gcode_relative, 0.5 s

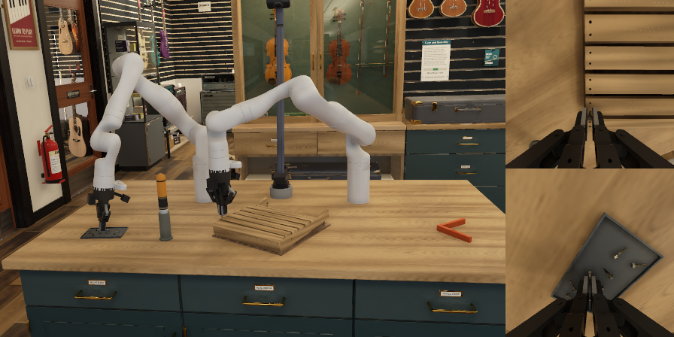R 457 -625 29, 9 -12 -99, 78 63 0, 2. L 442 -172 94, 0 1 -100, 50 86 1, 6. Camera 2002 176 633, -96 -14 -24, -14 99 -4

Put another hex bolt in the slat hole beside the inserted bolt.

T1 G91 G1 X-0.3 Y0.3 Z1.5 A0.0 B0.0 C0.0 S0.0
T2 G91 G1 X-1.1 Y1.5 Z-1.2 A0.0 B0.0 C0.0 S5.9
